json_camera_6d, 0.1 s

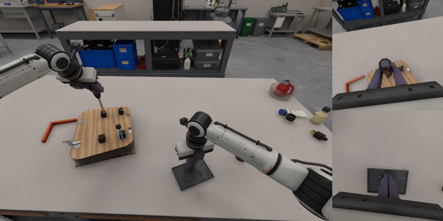R 101 236 614, 0 75 66, 96 -19 21, 2. L -315 -98 670, 2 20 98, 100 3 -2, 31. Base. Camera 596, 0 -76 -65
{"right": {"position": [0.101, 0.236, 0.614], "rotation": [-0.283, -0.631, 0.723, 0.959, -0.187, 0.212], "gripper": 0.002}, "left": {"position": [-0.315, -0.098, 0.670], "rotation": [0.029, -0.979, 0.200, 0.999, 0.025, -0.023], "gripper": 0.031}, "base": [0.000, 0.000, 0.000]}

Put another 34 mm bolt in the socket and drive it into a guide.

{"right": {"position": [0.101, 0.236, 0.614], "rotation": [-0.282, -0.629, 0.724, 0.959, -0.187, 0.212], "gripper": 0.000}, "left": {"position": [-0.315, -0.092, 0.674], "rotation": [0.029, -0.978, 0.209, 0.999, 0.024, -0.025], "gripper": 0.021}, "base": [0.000, 0.000, 0.000]}
